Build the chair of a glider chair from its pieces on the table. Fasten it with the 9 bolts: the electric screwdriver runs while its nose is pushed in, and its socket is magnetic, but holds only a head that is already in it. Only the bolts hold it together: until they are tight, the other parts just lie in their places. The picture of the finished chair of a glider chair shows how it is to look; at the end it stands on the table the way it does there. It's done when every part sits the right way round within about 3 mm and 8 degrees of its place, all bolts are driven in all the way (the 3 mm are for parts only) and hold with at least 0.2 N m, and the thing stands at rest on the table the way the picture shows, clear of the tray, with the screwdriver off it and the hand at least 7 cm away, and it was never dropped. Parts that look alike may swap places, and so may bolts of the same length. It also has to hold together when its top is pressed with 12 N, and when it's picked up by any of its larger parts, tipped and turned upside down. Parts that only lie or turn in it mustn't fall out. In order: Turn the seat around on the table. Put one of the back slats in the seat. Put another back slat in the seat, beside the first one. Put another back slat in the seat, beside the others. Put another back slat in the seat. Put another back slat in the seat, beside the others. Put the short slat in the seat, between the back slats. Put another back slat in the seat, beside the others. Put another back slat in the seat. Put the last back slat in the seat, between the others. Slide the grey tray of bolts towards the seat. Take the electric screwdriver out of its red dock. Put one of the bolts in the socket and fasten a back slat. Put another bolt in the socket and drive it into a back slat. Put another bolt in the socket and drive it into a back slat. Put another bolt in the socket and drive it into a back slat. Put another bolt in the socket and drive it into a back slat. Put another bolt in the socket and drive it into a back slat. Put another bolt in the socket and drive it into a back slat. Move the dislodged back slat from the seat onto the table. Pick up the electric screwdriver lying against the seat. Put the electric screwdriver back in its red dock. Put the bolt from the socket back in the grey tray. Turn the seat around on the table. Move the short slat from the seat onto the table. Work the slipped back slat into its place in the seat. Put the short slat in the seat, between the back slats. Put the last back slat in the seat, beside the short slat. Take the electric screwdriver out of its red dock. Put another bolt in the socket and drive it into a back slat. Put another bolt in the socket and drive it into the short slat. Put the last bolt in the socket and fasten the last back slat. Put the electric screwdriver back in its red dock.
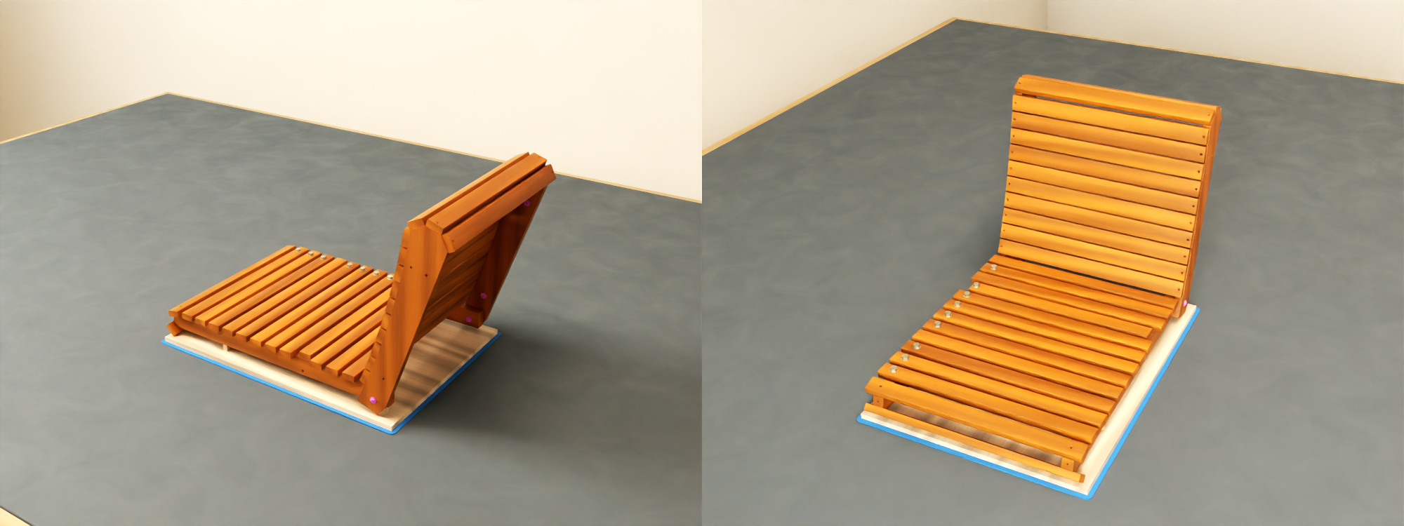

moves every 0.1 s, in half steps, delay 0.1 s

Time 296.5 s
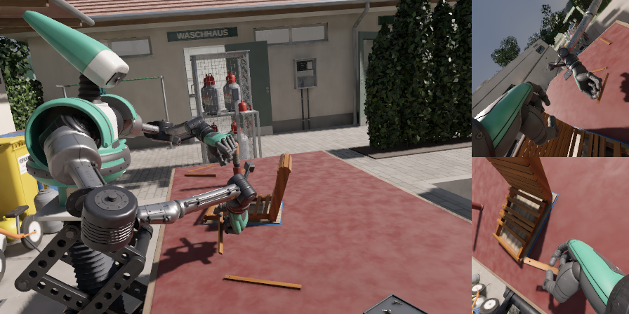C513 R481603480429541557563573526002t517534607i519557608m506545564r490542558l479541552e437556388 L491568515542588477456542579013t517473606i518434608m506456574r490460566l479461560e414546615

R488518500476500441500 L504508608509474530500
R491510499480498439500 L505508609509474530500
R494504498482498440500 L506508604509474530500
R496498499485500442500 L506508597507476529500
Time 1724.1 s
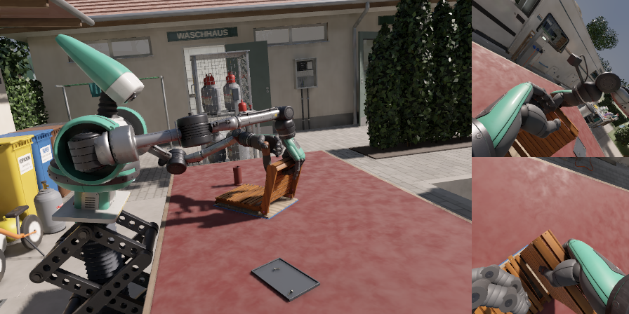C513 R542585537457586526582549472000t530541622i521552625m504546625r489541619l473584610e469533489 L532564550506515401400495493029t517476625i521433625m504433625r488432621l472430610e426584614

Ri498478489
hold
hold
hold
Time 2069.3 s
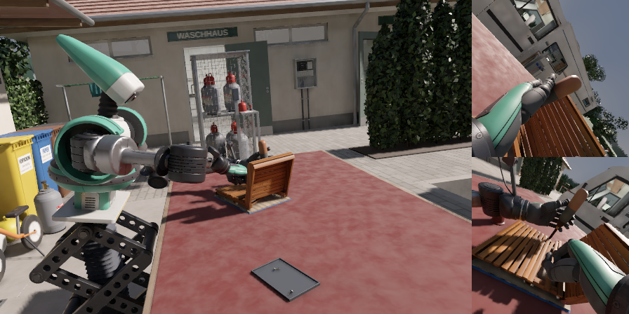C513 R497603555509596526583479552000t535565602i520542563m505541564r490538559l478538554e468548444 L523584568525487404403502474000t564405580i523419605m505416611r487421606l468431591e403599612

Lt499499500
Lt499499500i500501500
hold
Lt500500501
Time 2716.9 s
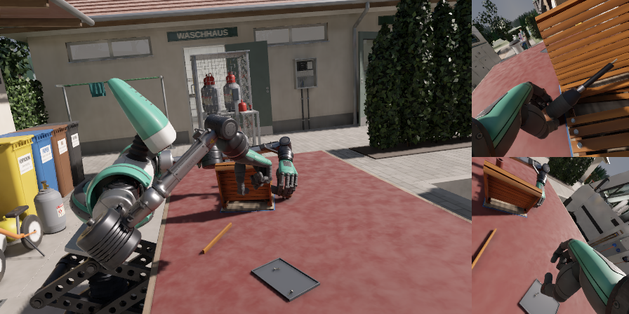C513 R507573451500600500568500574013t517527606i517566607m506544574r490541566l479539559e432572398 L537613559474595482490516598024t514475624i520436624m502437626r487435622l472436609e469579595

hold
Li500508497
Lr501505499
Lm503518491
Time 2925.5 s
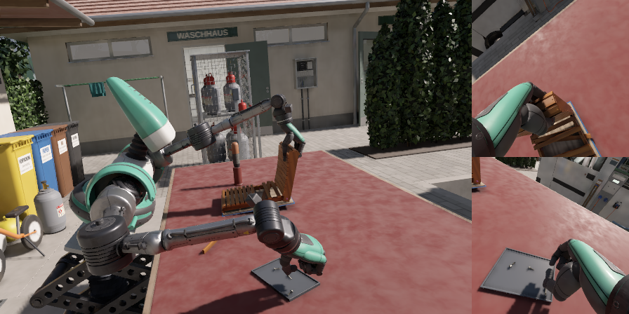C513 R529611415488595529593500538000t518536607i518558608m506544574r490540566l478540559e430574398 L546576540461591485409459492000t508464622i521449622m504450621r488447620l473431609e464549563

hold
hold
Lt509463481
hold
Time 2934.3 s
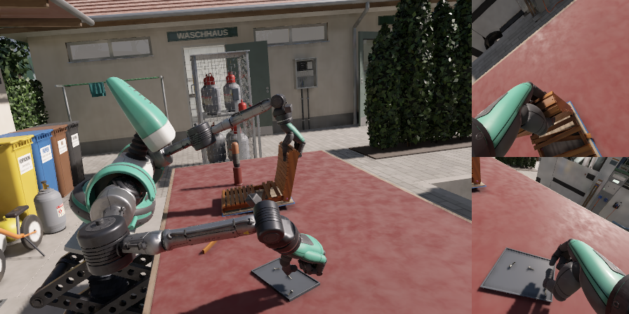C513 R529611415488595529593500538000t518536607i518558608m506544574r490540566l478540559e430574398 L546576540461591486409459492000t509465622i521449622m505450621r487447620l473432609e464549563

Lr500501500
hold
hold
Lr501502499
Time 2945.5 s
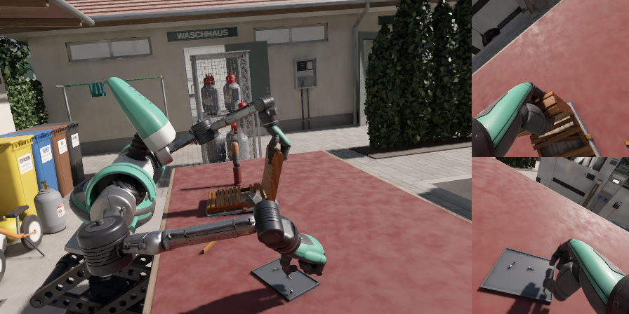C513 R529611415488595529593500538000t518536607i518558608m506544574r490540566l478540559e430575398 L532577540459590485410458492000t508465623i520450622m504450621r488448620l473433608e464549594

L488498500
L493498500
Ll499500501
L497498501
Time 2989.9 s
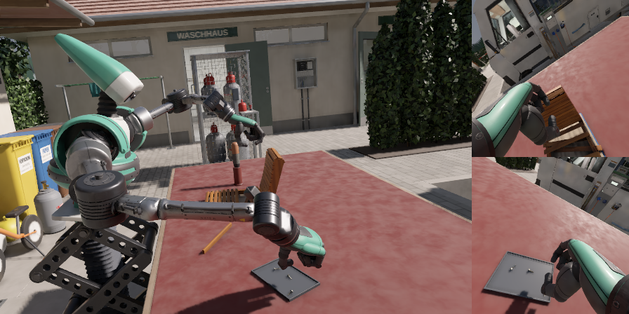C513 R528606415489595530593499538013t517527607i517567608m506544574r490540566l478540559e431552403 L512561542511598487401511493012t517472606i517434608m506457574r490460566l479461559e438515621

hold
L498500499
R500498500
hold
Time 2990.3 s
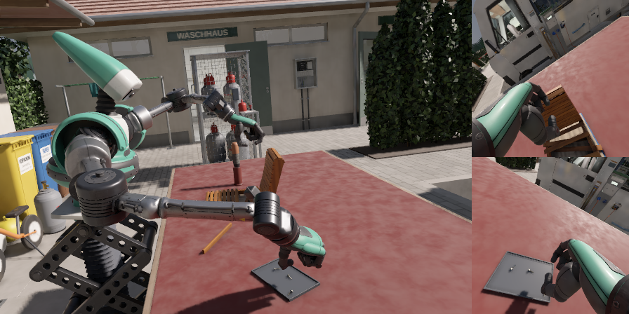C513 R528606415489595529593499538013t517527607i517567608m506544574r490540566l478540559e431551403 L512561542511598487401510493012t517472606i517434608m506457574r490460566l479461559e437515621

hold
hold
hold
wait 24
R495500511
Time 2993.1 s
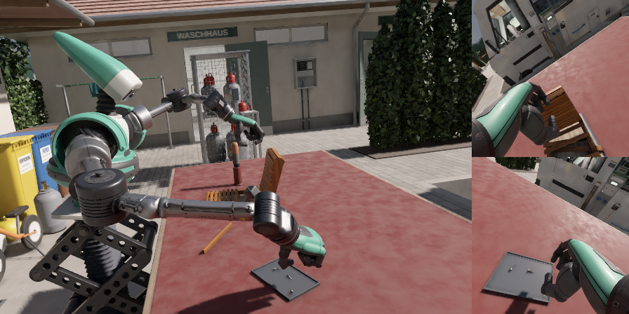C513 R529606415489595529593499538013t517527607i517567608m506544574r490540566l478540559e431551403 L512560542512598487401511493012t517472606i517434608m506457574r490460566l479461559e437515621

R490500527503502499500
R485500548504506501500
R482500565506508502500
R477502583506510502500
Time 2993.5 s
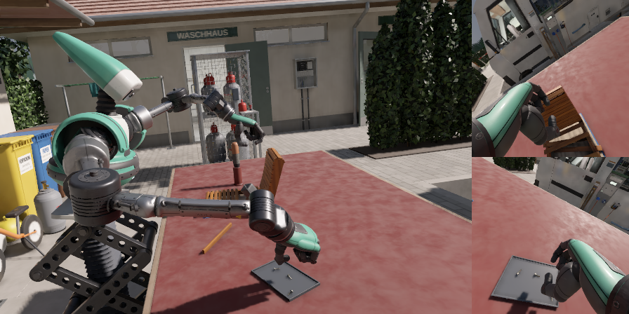C513 R527606422490594531594499535013t517527607i517567608m506544574r490540566l478540559e428550401 L512560542512598487401511493012t517472606i517434608m506457574r490460566l479461559e437515621

R471500596507510500500
R468500603509512501500
R468500608511512502500
R468502608511512502500
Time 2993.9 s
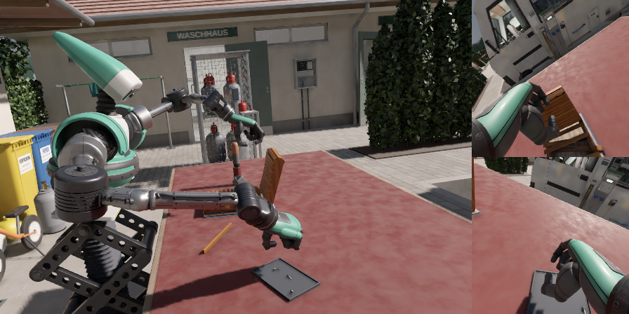C513 R521606441491593537596498528013t517527607i517567608m506544574r490540566l478540559e423546398 L512560542511598487401511493012t517472606i517434608m506457574r490460566l479461559e437515621

R467502610509510501500
R468502608509512501500
R467500610511512502500
R468500608511512502500
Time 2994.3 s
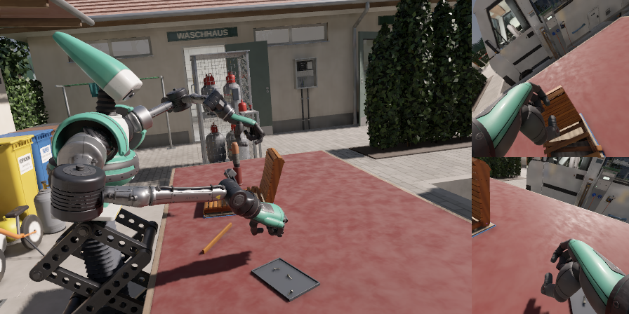C513 R515607463494590543598497520013t517527607i517567608m506544574r490540566l478540559e421546398 L512560542512598487401511493012t517472606i517434608m506457574r490460566l479461559e437515621

R468502608508512503500e520518513
R468502608508512503500
R468498608509512501500
R466504607511512502500
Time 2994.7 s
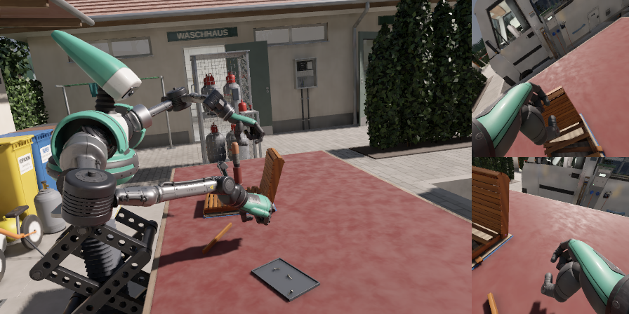C513 R508607488496587549599498511013t517527607i517567608m506544574r490540566l478540559e426551401 L512560542512598487401511493012t517472606i517434608m506457574r490460566l479461559e437514620

R470502607509512501500
R473504604508512503500
R473504600508512503500
R474504591507510500500e531556547
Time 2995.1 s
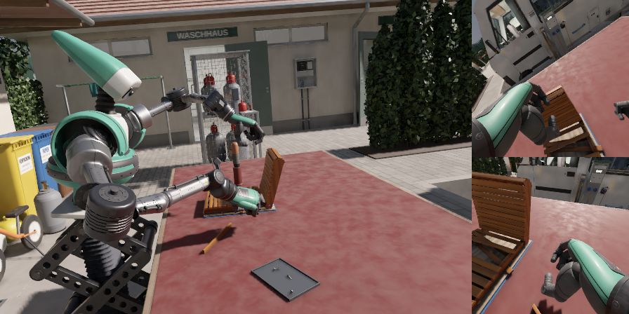C513 R503608506499584554600499504013t517527607i517567608m506544574r490540566l478540559e431560407 L512560542512598487401511493012t517472606i517434608m506457574r490460566l479461559e437514620

R476506580507508500500
R481514566504506501500
R487520553502506501500
R492524538
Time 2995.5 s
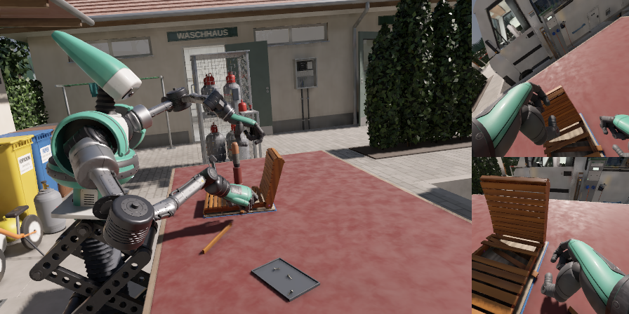C513 R499610522502582557600499499013t517527607i517567608m506544574r490540566l478540559e436571416 L512560542512598487401511493012t517472606i517434608m506457574r490460566l479461559e437514620

R495526526
R498520513
hold
hold
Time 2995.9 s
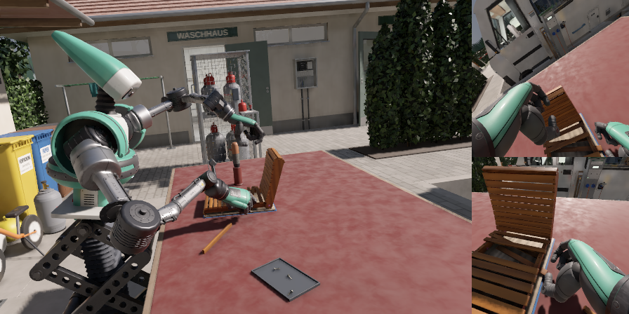C513 R498614526502582557600499497013t517527607i517567608m506544574r490540566l478540559e437577421 L512560542512598487401511493012t517472606i517434608m506457574r490460566l479461559e437514620

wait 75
R499502504502500501500
R500510512
R501518517502498501500
R501520517
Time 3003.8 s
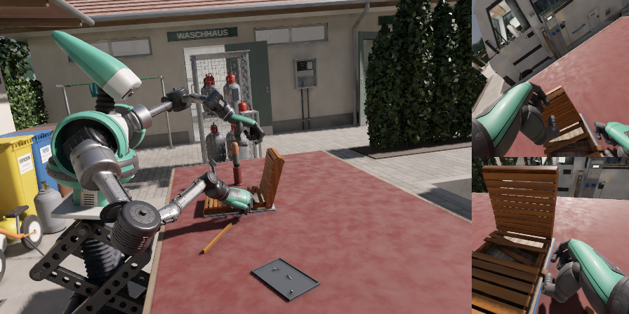C513 R498615527502582558600500497013t517527607i517567608m506544574r490540566l478540559e437577422 L512560542512598487401511493012t517472606i517434608m506457574r490460566l479461559e437514620

R501516513
R499512509
R499510504
R499506502
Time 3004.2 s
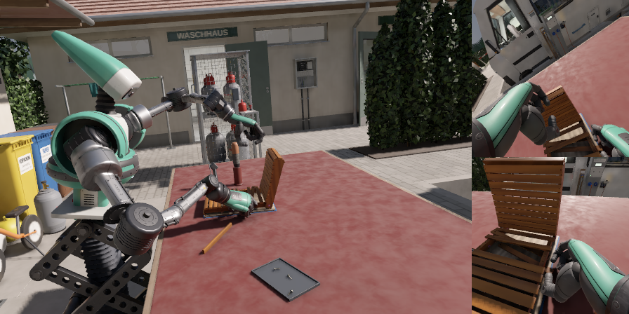C513 R498618530501581558600500498013t517527607i517567608m506544574r490540566l478540559e438580424 L512560542512598487401511493012t517472606i517434608m506457574r490460566l479461559e437514620

R499502502
R500502500
Rt500504500i500496500
Rt501505500i501495500
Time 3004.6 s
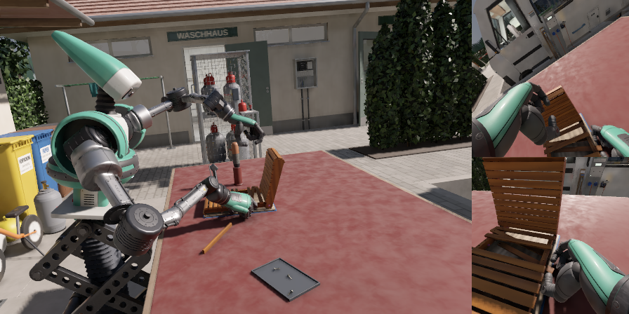C513 R498619530501581558600500498013t517527607i517567608m506544574r490540566l478540559e437580425 L512560542512598487401511493012t517472606i517434608m506457574r490460566l479461559e437514620

hold
Ri500495500
Rt500501500i500495500
Rt500501500i501495500
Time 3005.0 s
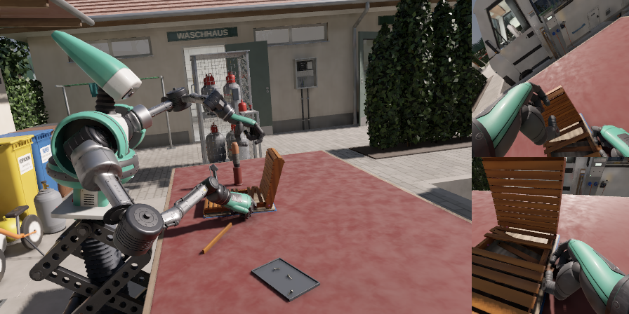C513 R498619530501581558600500498006t518532607i518562608m506544574r490540566l478540559e437580425 L512560542512598487401511493012t517472606i517434608m506457574r490460566l479461559e437514620

Rt500503500i501495500
Rt500503500i501495500
Rt500500499i500499499
Rt500502498i500497498m500500499r500500499
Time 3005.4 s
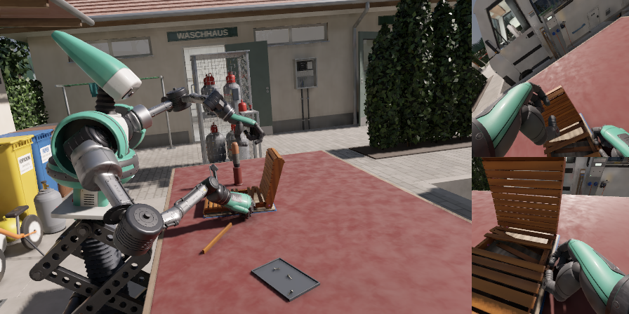C513 R498619530501581558600500498002t518533608i519557609m506543574r490540566l478540559e437580425 L512560542512598487401511493012t517472606i517434608m506457574r490460566l479461559e437514620

Rt500505496i500495496m500500497r500500497l501500498
Rt501506497i501495497
Rm500500497r500500497l501501497
Rt501507497i502493497m500500497r500500497
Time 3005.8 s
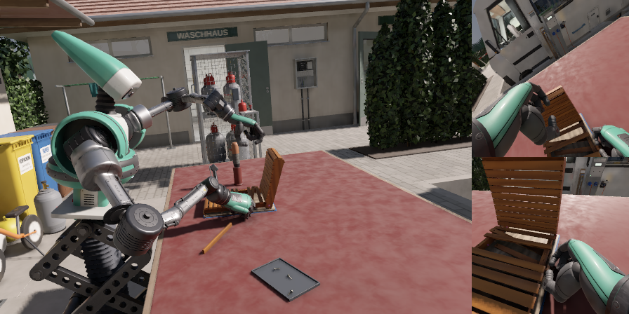C513 R498619530501581558600500498002t518533607i518557608m506544572r490540564l479540558e437580425 L512560542512598487401511493012t517472606i517434608m506457574r490460566l479461559e437514620

Ri501493497m500500497l500500498
Rm500500497r500500497l500500498
Rm500500497l500500498
Ri501493496m500500497r500501497l500501498
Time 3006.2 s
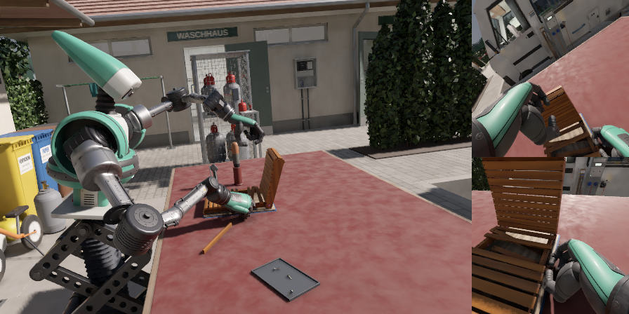C513 R498619530501581558600500498002t518533607i519557608m506544568r490540560l479540555e437580425 L512560542512598487401511493012t517472606i517434608m506457574r490460566l479461559e437514620

Rm500500497r500501497l500501498
Rm500500497l500501498
Rm500501498r500501498l500501498
Rm500501498
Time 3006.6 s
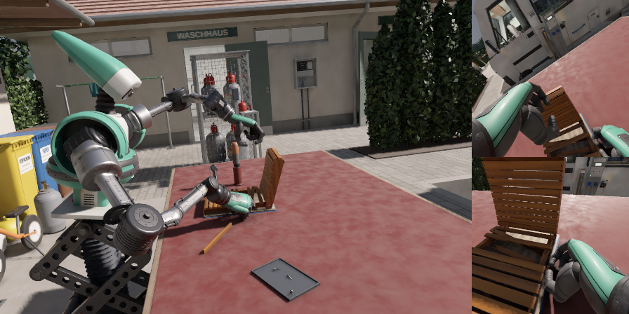C513 R498619530501581558600500498002t518533607i519556608m506544564r490541558l479541552e437580425 L512560542512598487401511493012t517472606i517434608m506457574r490460566l479461559e437514620

Rm500501499r500501499
R499500497r500501499
R498500492
R499500487r499501499
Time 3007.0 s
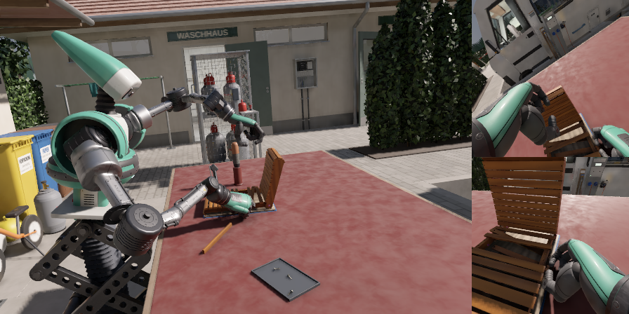C513 R498619530501581558600500498002t518533607i519556608m506545563r490542556l478542551e437580425 L512560542512598487401511493012t517472606i517434608m506457574r490460566l479461559e437514620

R500500486
R500500486i501495497
R499500487
R499500487
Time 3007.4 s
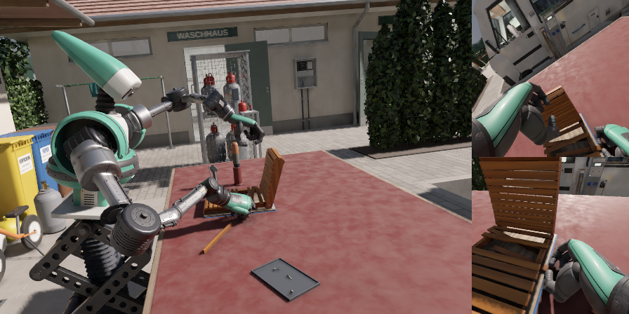C513 R498619528501581558600500498002t518533607i519555608m506545563r490543556l478542551e436579422 L512560542512598487401511493012t517472606i517434608m506457574r490460566l479461559e437514620

R499500487
R500500488e500490488
R500500488
R500500488
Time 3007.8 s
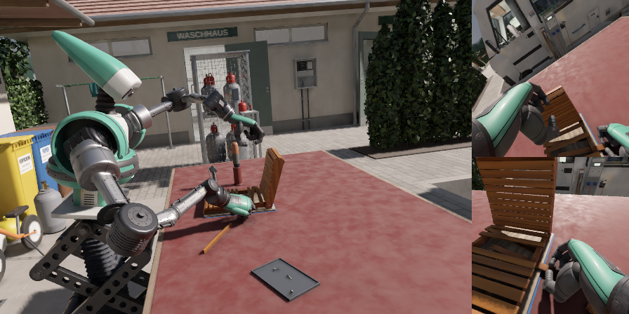C513 R498620525501581558600500498002t518533607i519555608m506545563r490543556l478542551e435578420 L512560542512598487401511493012t517472606i517434608m506457574r490460566l479461559e437514620

R499500487
R499500490
hold
hold
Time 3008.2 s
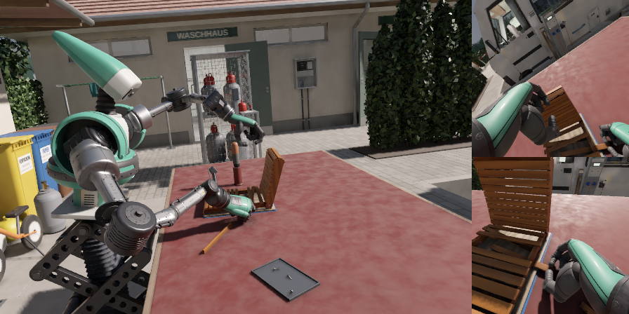C513 R498620523501581558600500498002t518533607i519556608m506545563r490543556l478542551e435576419 L512560542512598487401511493012t517472606i517434608m506457574r490460566l479461559e437514621

hold
hold
Rt501507496
hold
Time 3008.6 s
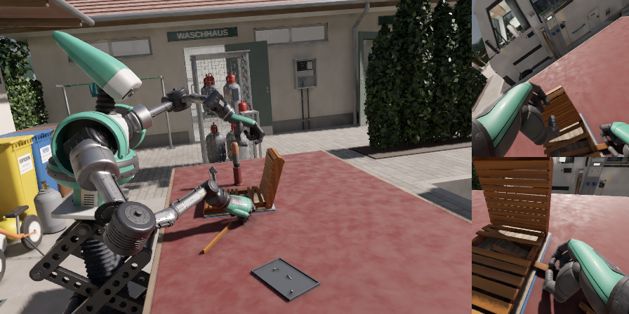C513 R498620523501581558600500498002t518533607i519556608m506545563r490543556l478542551e435576419 L512560542512598487401511493012t517472606i517434608m506457574r490460566l479461559e437514621

hold
hold
hold
hold
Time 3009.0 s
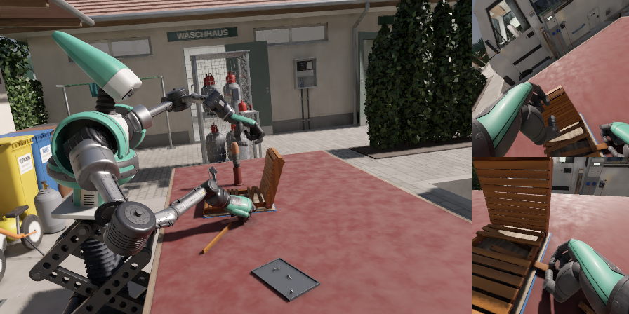C513 R498620523501581558600500498002t518533607i519556608m506545563r490543556l478542551e435576419 L512560542512598487401511493012t517472606i517434608m506457574r490460566l479461559e437514621

hold
hold
hold
hold
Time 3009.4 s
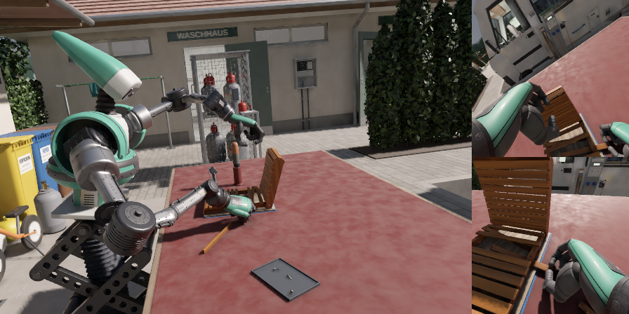C513 R498620523501581558600500498002t518533607i519556608m506545563r490543556l478542551e435576419 L512560542512598487401511493012t517472606i517434608m506457574r490460566l479461559e437514621

hold
hold
hold
hold
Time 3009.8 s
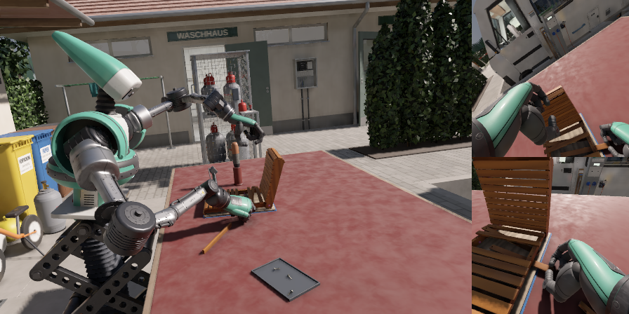C513 R498620523501581558600500498002t518533607i519556608m506545563r490543556l478542551e435576419 L512560542512598487401511493012t517472606i517434608m506457574r490460566l479461559e437514621

hold
hold
hold
hold
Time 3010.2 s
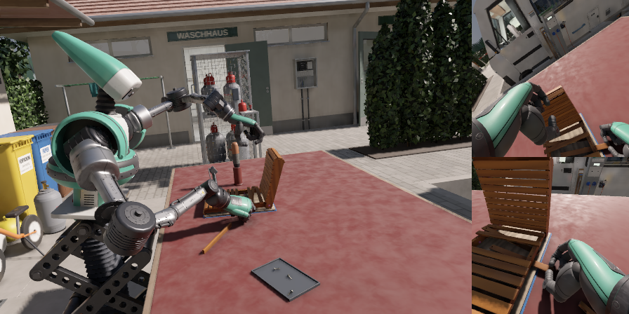C513 R498620523501581558600500498002t518533607i519556608m506545563r490543556l478542551e435576419 L512560542512598487401511493012t517472606i517434608m506457574r490460566l479461559e437514621

hold
hold
hold
hold
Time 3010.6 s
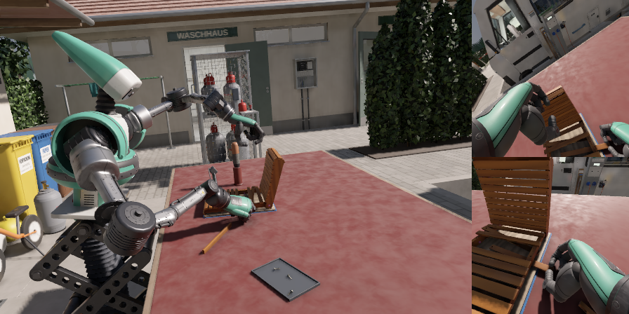C513 R498620523501581558600500498002t518533607i519556608m506545563r490543556l478542551e435576419 L512560542512598487401511493012t517472606i517434608m506457574r490460566l479461559e437514621

hold
hold
hold
Ri501495498
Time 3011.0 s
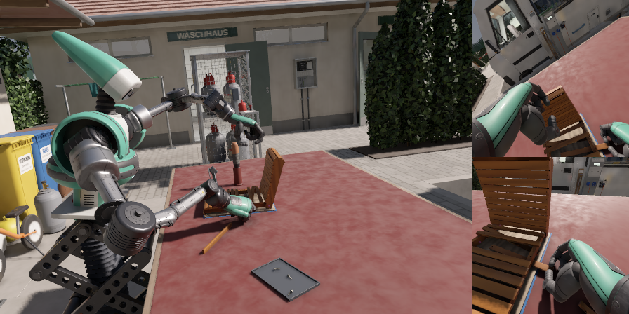C513 R498620523501581558600500498002t518533607i519556608m506545563r490543556l478542551e435576419 L512560542512598487401511493012t517472606i517434608m506457574r490460566l479461559e437514621

hold
hold
hold
hold
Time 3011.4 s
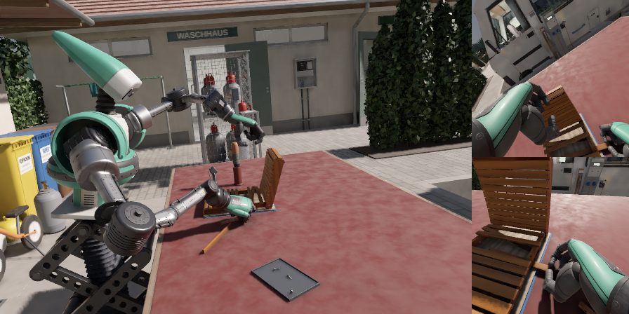C513 R498620523501581558600500498002t518534607i519556608m506545563r490543556l478542551e435576419 L512560542512598487401511493012t517472606i517434608m506457574r490460566l479461559e437514621

hold
Ri500494497
hold
hold
